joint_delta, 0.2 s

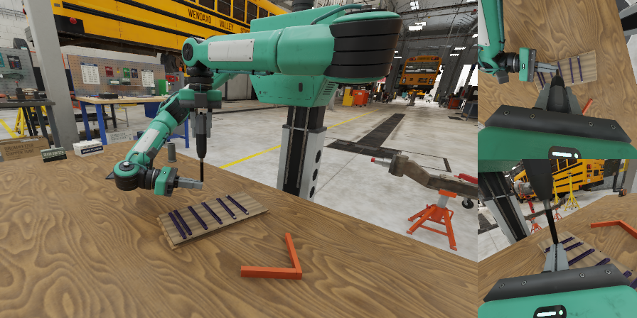R joints 47 23 -72 58 -48 98 -113, 491 -70 853, -73 67 -17, 68 74 0, 2. L joints 80 11 -88 102 -100 92 -41, 482 -63 1018, 0 0 -100, -75 66 0, 30. Torso joints 730. Base. Camera 887 406 1155, -74 -59 -33, -64 77 4

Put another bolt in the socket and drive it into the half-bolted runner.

R500500500499500500500514 L500500500500501500500490 B500500500
